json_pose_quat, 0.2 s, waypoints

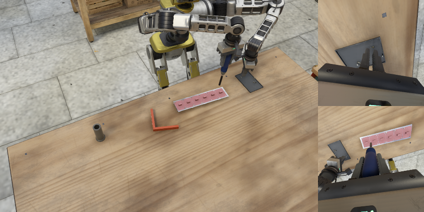R 434 53 1024, 0 0 -100, 0 -100 0, 32. L 362 266 805, 0 0 -100, -91 42 0, 9. Base. Camera 1167 -568 1876, -56 21 -80, 35 94 0
{"right": {"position": [0.434, 0.053, 1.024], "rotation": [0.000, -1.000, -0.001, 0.001], "gripper": 0.032}, "left": {"position": [0.362, 0.266, 0.805], "rotation": [0.000, 0.541, -0.841, -0.003], "gripper": 0.009}, "base": [0.000, 0.000, 0.000]}

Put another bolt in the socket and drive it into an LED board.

{"right": {"position": [0.433, 0.052, 1.025], "gripper": 0.000}, "left": {"position": [0.363, 0.267, 0.804], "rotation": [0.000, 0.374, -0.927, -0.002], "gripper": 0.010}}
